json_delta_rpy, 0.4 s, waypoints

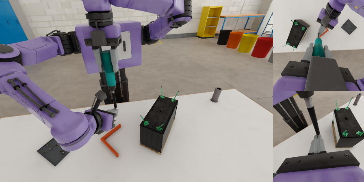R 441 -78 980, -66 56 -50, 65 76 0, 2. L 436 -69 1174, 0 0 -100, -41 -91 0, 36. Base. Camera 824 -102 1334, -79 25 -56, 33 94 -4

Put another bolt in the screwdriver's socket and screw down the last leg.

{"right": {"position": {"x": -0.8, "y": 0.3, "z": 1.0}, "rotation": {"roll": -0.1, "pitch": -0.2, "yaw": -0.1}, "grip": 0.00}, "left": {"position": {"x": -4.9, "y": -2.6, "z": -5.8}, "rotation": {"roll": 0.0, "pitch": 0.0, "yaw": 0.8}, "grip": 0.00}}
